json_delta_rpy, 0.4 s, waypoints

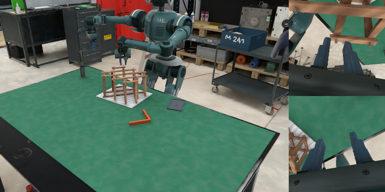R 441 -339 280, 1 0 -100, -35 -94 0, 46. L 388 -67 210, -34 -33 -88, 71 -71 -1, 24. Base. Camera 1646 1191 821, -69 -58 -44, -64 76 1

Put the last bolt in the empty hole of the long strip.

{"right": {"position": {"x": 0.0, "y": -0.1, "z": 0.0}}, "left": {"position": {"x": -17.1, "y": 138.2, "z": 18.1}, "rotation": {"roll": 1.4, "pitch": -1.4, "yaw": -2.0}}, "base": {"forward": 0.0, "left": 0.2, "turn_left": 0.0}}
